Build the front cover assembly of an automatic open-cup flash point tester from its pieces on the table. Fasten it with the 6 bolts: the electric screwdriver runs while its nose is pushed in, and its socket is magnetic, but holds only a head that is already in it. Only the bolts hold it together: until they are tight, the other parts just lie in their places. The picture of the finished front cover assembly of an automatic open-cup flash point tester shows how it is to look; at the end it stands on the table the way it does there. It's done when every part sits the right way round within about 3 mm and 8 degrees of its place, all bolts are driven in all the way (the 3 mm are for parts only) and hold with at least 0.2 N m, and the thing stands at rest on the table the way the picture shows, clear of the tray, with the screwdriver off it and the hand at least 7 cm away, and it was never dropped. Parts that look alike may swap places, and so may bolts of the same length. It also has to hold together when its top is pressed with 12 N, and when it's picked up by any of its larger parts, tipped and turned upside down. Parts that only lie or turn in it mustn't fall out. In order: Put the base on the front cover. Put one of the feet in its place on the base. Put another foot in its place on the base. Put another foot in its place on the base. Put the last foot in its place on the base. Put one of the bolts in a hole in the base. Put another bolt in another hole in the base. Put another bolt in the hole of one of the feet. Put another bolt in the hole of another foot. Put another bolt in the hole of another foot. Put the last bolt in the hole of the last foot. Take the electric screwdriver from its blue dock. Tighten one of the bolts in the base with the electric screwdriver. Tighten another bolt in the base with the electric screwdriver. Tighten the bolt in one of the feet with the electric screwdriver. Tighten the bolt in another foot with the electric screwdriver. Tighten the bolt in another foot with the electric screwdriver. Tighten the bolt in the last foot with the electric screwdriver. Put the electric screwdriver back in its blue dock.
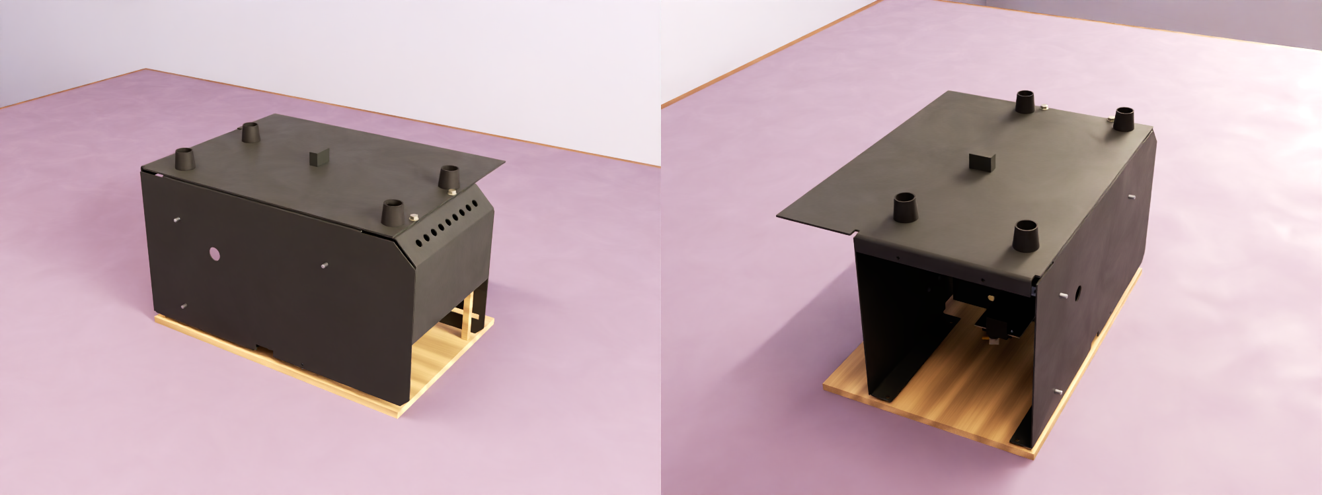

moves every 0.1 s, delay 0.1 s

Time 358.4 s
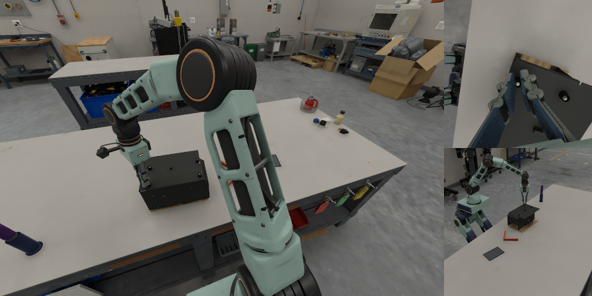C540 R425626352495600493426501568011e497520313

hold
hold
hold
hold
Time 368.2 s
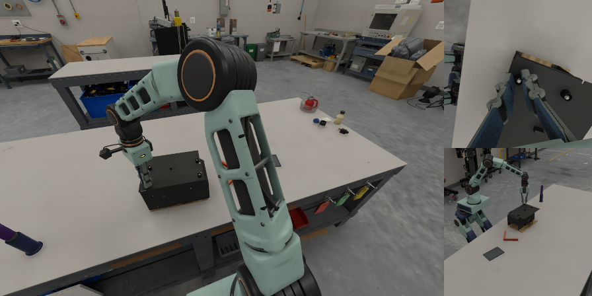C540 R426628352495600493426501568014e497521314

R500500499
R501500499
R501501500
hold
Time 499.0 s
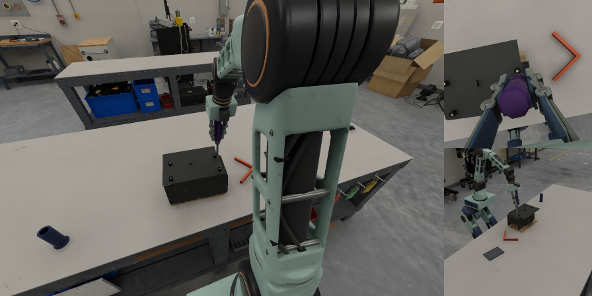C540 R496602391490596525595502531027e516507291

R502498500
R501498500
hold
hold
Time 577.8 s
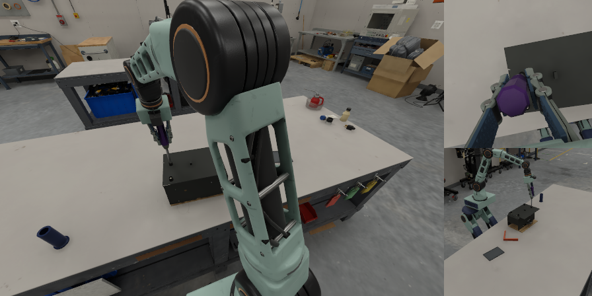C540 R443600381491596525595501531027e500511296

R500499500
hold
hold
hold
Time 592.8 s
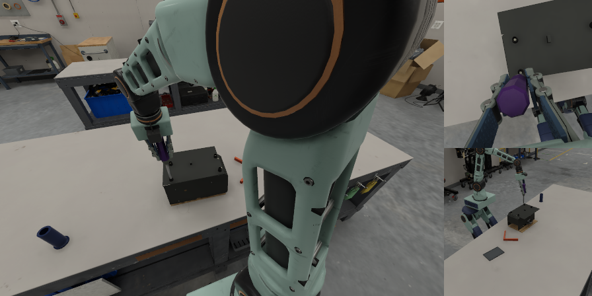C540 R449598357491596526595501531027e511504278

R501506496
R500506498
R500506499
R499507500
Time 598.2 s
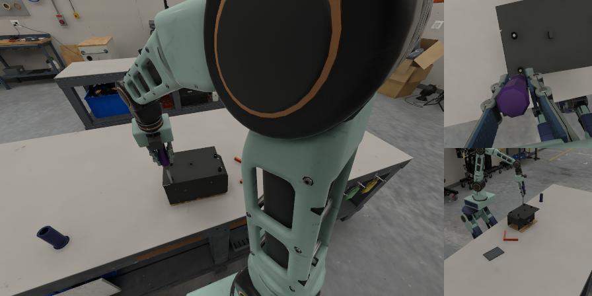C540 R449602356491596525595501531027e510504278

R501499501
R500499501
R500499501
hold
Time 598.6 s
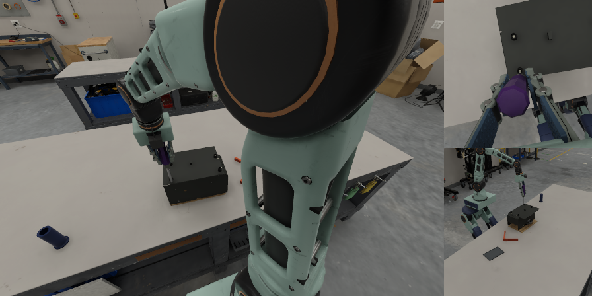C540 R449602357491596525595501531027e510504278

hold
hold
hold
hold
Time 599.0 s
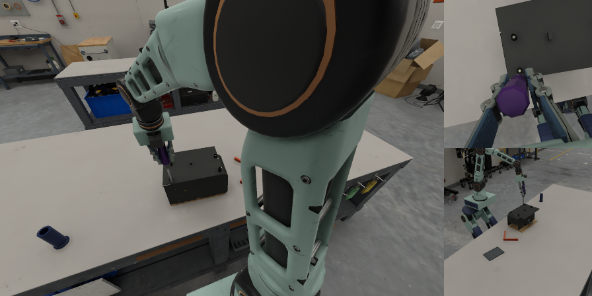C540 R449602357491596525595501531027e510504278

hold
hold
hold
hold
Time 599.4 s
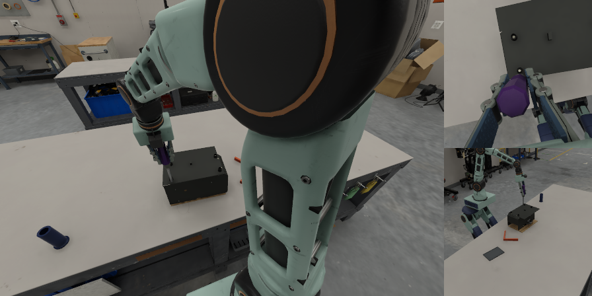C540 R449602357491596525595501531027e510504278

hold
hold
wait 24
R500498499
R501495498
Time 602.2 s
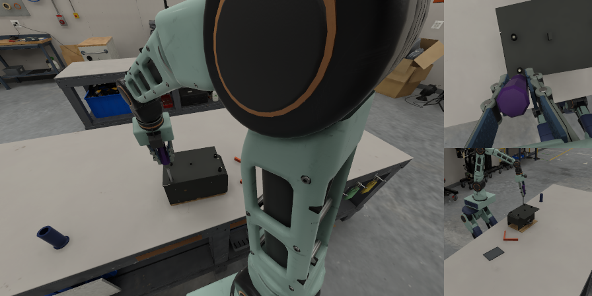C540 R449602357491596525595501531027e510504278

R501491497
R500488498
R499490502
R498494506
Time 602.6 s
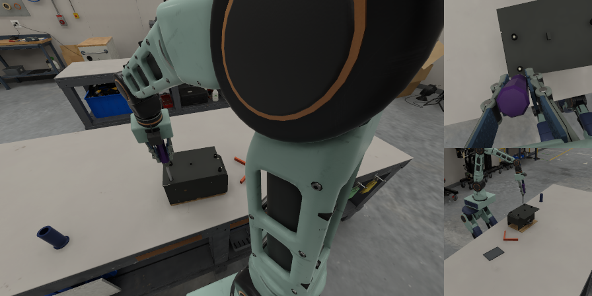C540 R449598356491596525595501531027e511504277

R497497508
R496499508
R496499507
R497500507
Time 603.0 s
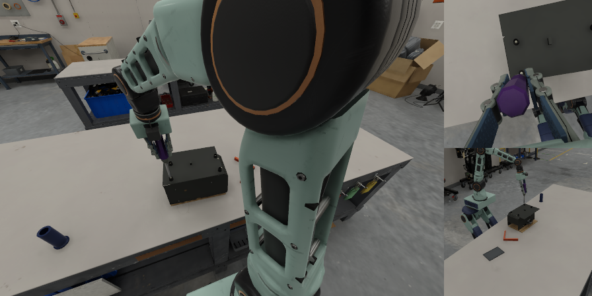C540 R448597359491596525595501531027e510505279

R498500506
hold
hold
hold
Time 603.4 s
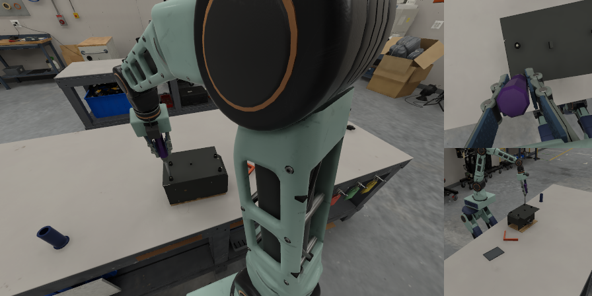C540 R447598361491596525595501531027e508505281

hold
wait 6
R501500498
R501501497
R501502496
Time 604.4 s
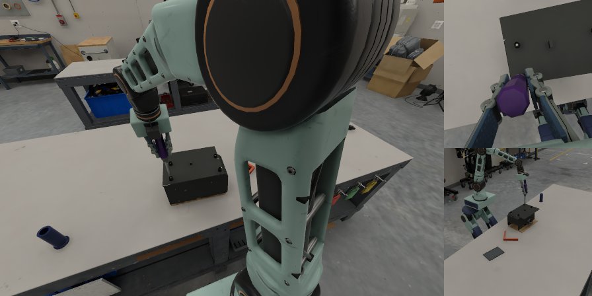C540 R447598361491596525595501531027e509505281

hold
R500501499
R500502500
R500503500
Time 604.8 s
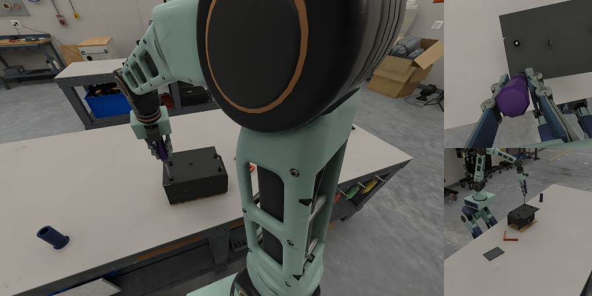C540 R447599360491596525595501531027e509505280

R500502500
R500502500
R500499500
hold
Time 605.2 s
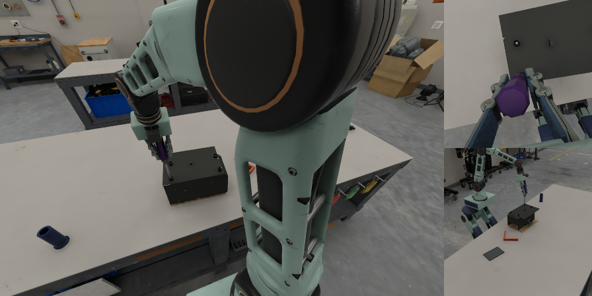C540 R447600360491596525595501531027e509505280

hold
hold
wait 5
R501499500
R501500500
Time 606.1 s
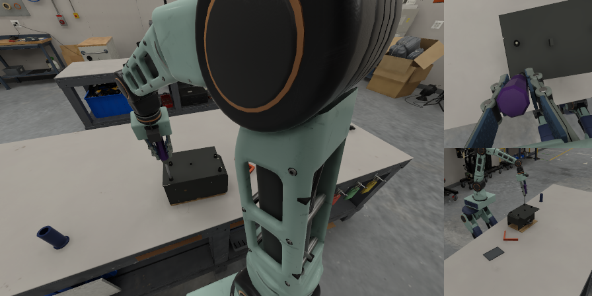C540 R447600360491596525595501531027e509505280

R500501500
R500502499
R500499500
hold
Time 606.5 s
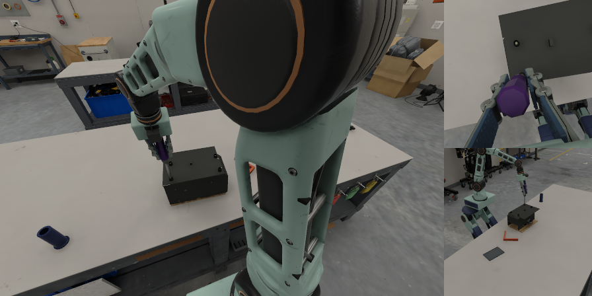C540 R447600360491596526595501531027e509505280

hold
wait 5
R500499499
hold
hold
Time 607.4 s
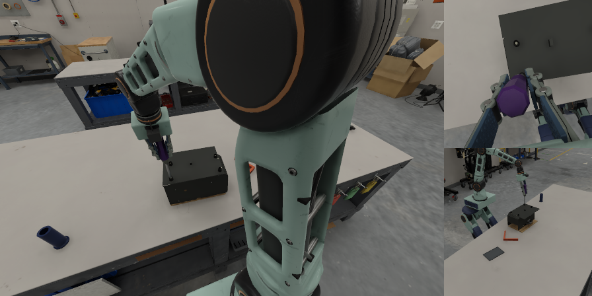C540 R448600360491596525595501531027e509505280

R500500499
R500501499
R500501500
R500502500
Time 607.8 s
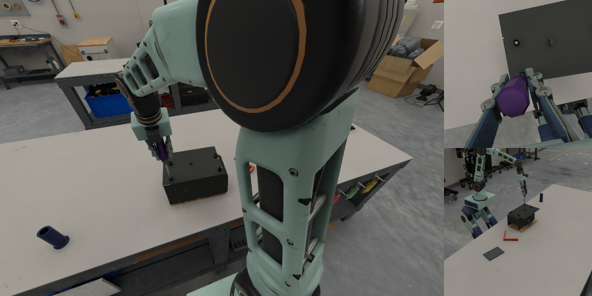C540 R447600360491596526595500531027e509505280

R500499500
hold
hold
hold
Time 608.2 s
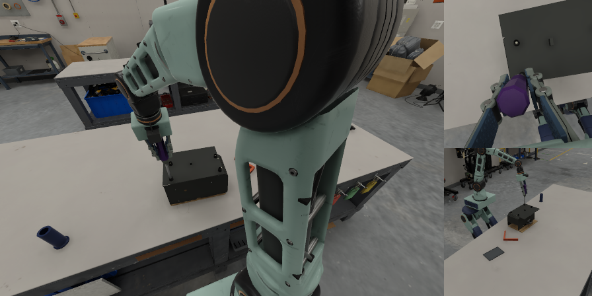C540 R447600360491596525595501531027e509505280

hold
hold
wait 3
R500500500
hold
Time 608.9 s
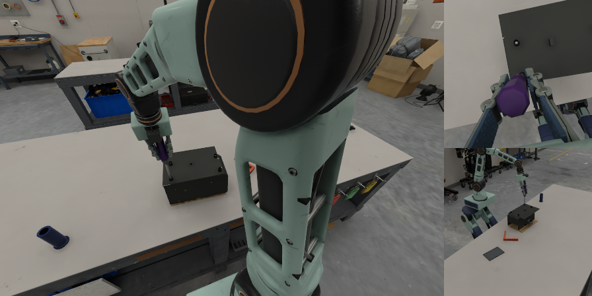C540 R447600360491596525595501531027e509505280

R501500499
R501500498
hold
R500501498
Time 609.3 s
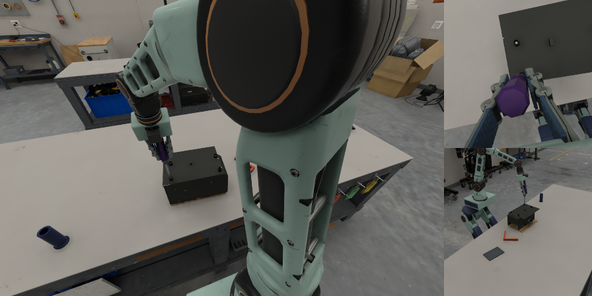C540 R448600360491596526595501531027e509505280

hold
hold
R499501499
hold
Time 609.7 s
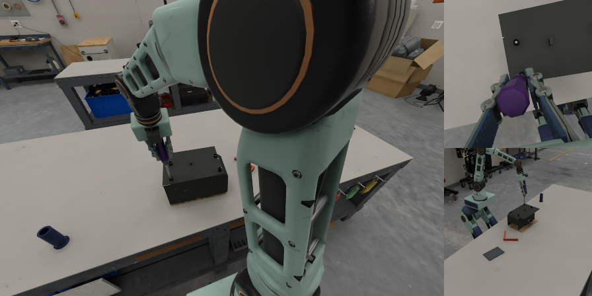C540 R448600359491596526595500531027e509505280

hold
hold
hold
R500499500
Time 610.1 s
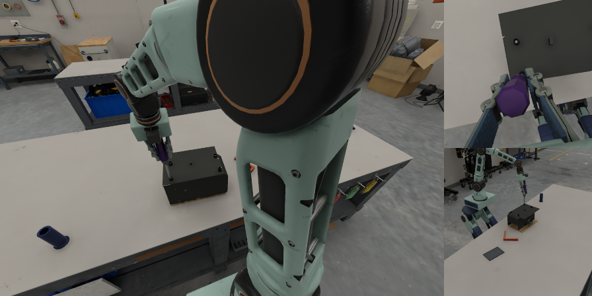C540 R447600359491596526595500531027e509505280

R500495501
R499493502
R499494505
R500498506
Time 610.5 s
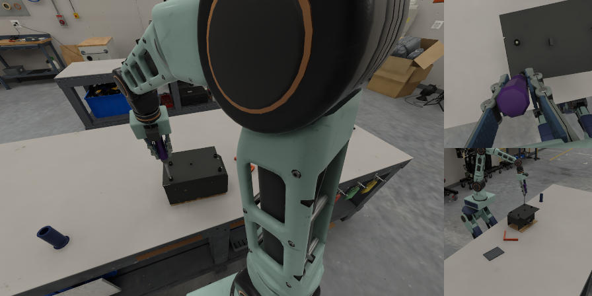C540 R447598360491596525595501531027e509505280

R500499504
hold
hold
hold
hold
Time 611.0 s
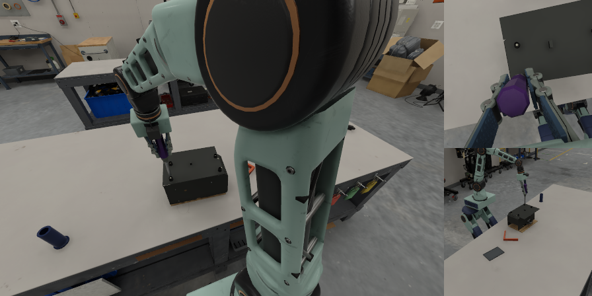C540 R447598361491596525595501531027e509505281

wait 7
R501500498
R501501496
R501501496
R500502497
R500502498
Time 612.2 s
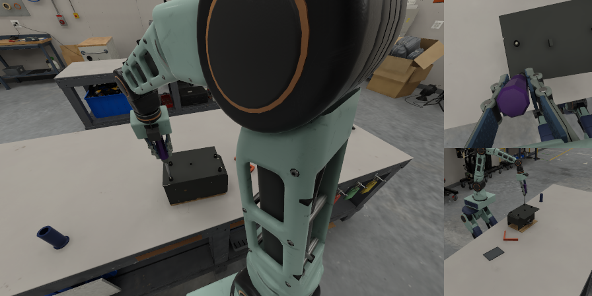C540 R448599360491596525595501531027e509505280

R500502499
R500502500
R500503500
hold
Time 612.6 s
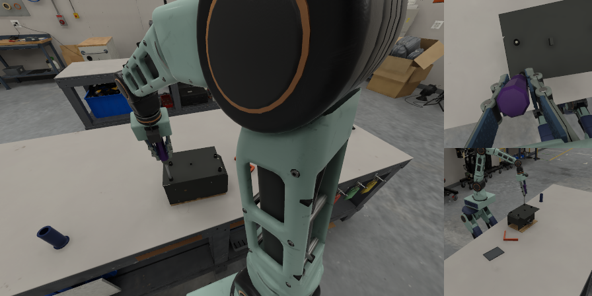C540 R447600360491596525595501531027e509505280

R500499500
R500499500
hold
hold
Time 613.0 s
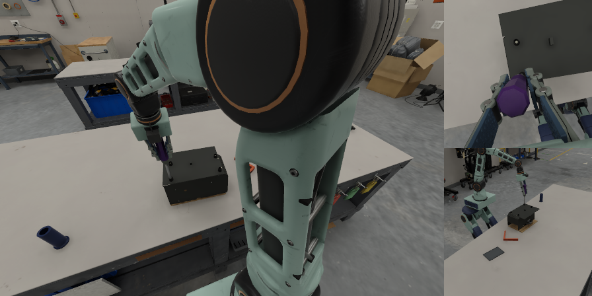C540 R447600360491596525595500531027e509505280

hold
hold
hold
hold
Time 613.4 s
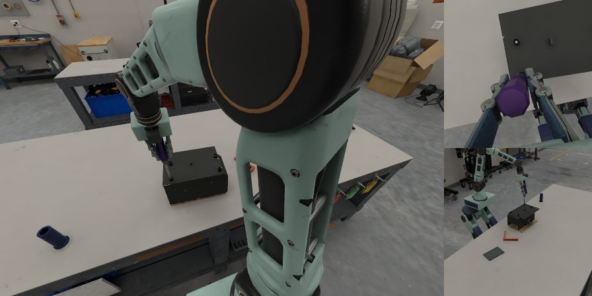C540 R448600360491596525595501531027e509505280

R500502500
R500504500
R500506499
hold
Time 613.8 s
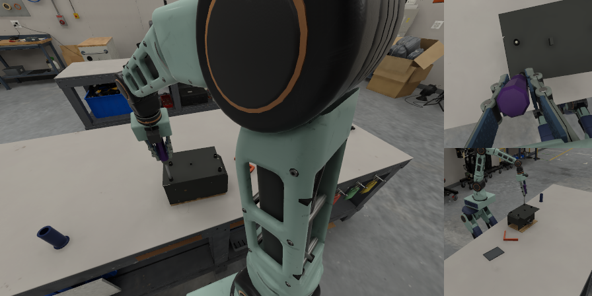C540 R447600360491596525595501531027e509505280

R500504500
R500504500
hold
R500505501
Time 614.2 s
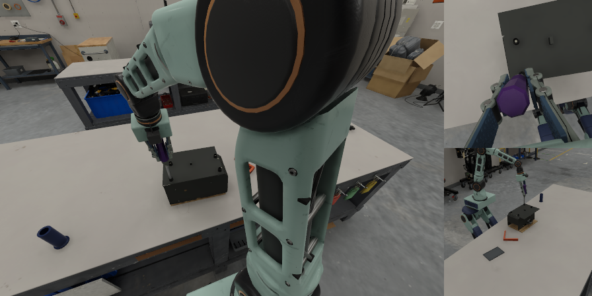C540 R447601360491596525595500531027e509505280

hold
hold
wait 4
R499505500
hold
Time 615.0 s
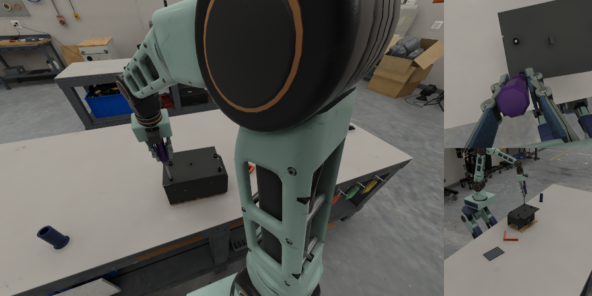C540 R447601360491596525595501531027e508505281

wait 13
R500505501
hold
hold
hold
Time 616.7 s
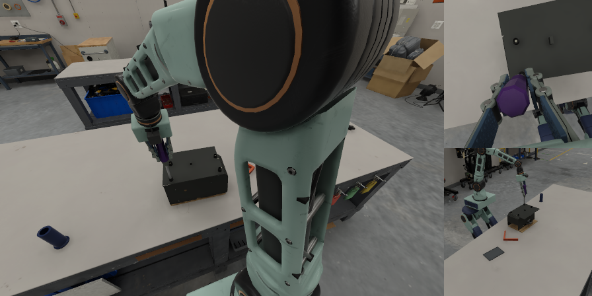C540 R447601360491596525595500531027e508505281

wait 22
R500503501
R500499501
R500496501
R500493501
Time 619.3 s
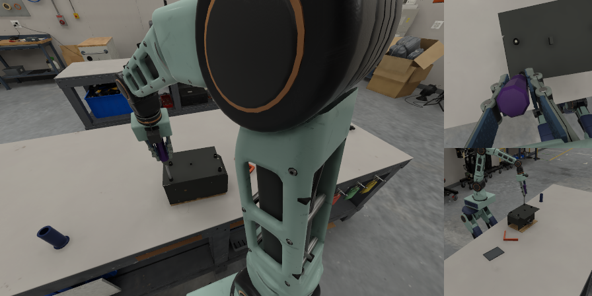C540 R448600360491596525595501531027e509505280

R499492502
R499494504
R499498504
hold
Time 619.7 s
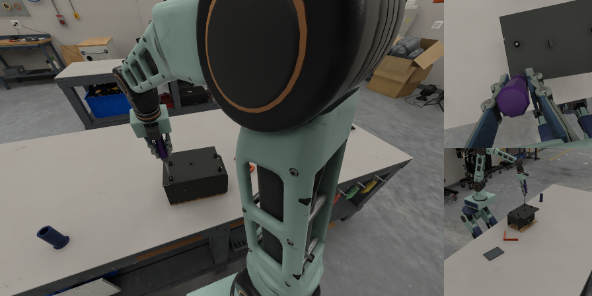C540 R447598361491596525595501531027e509505280

R500499500
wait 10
R500500499
R501501497
R502502496
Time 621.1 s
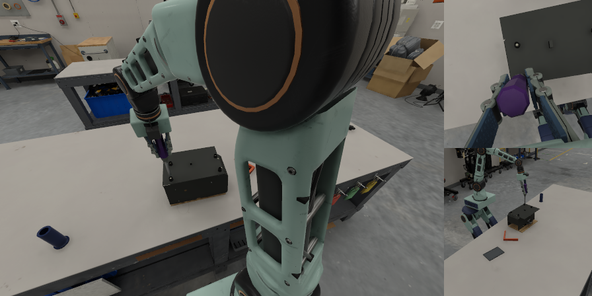C540 R447598361491596525595501531027e509505280

R502502497
R501502498
R500502498
R500502499
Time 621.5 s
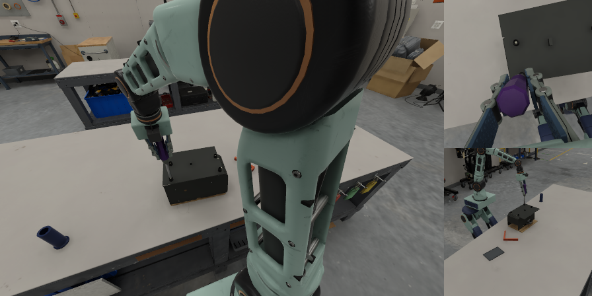C540 R448599360491596525595501531027e509505280

R500502500
hold
R500499500
hold
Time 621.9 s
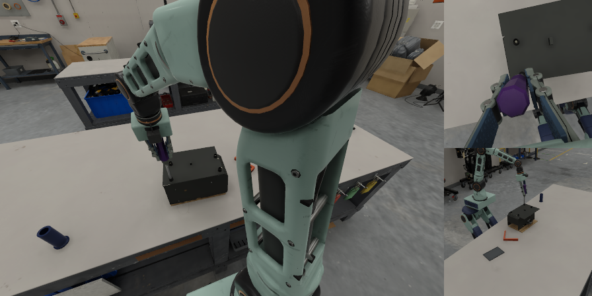C540 R448600359491596525595501531027e509505280

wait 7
R500500500
hold
R500500501
hold
R500501501
hold
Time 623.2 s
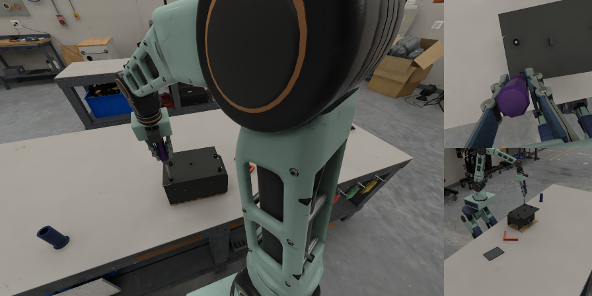C540 R448600360491596525595501531027e509505280

R500501501
hold
hold
R500501501
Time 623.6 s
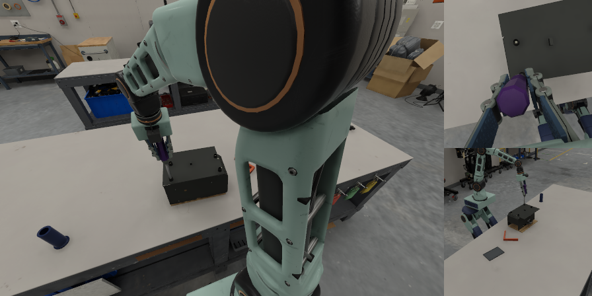C540 R448600360491596525595501531027e509505280

hold
hold
hold
R500500501
R500497500
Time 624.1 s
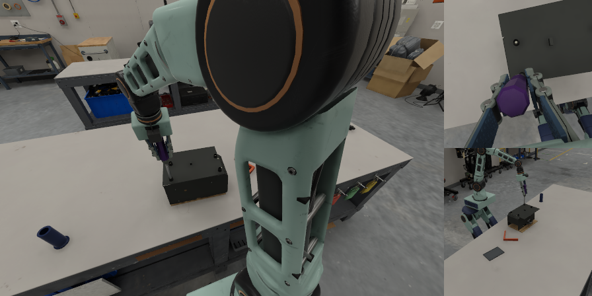C540 R448600360491596525595501531027e509505281

R500494501
R499493502
R498495503
hold
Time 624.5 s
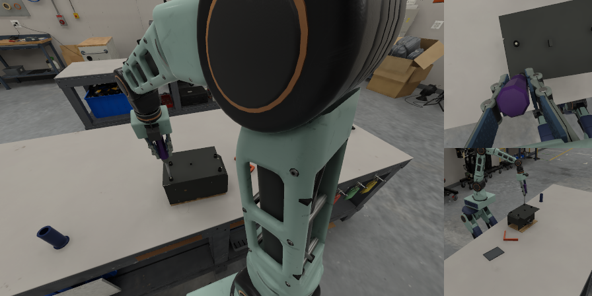C540 R448598361491596525595501531027e509505280

hold
R500499500
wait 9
R501499499
R502500497
